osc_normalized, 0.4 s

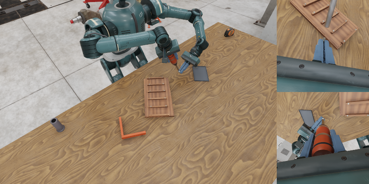R 438 21 255, 0 47 -88, -57 -72 -39, 36. L 435 118 98, 0 -81 -58, -100 0 -1, 2. Base. Camera 920 -545 851, -54 36 -76, 62 78 -7

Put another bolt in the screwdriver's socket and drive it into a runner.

[0.000, 0.000, 0.000, 0.000, 0.000, 0.000, 1.00, 0.004, -0.061, 0.099, 0.000, 0.000, 0.000, 0.99, 0.000, 0.000, 0.000]
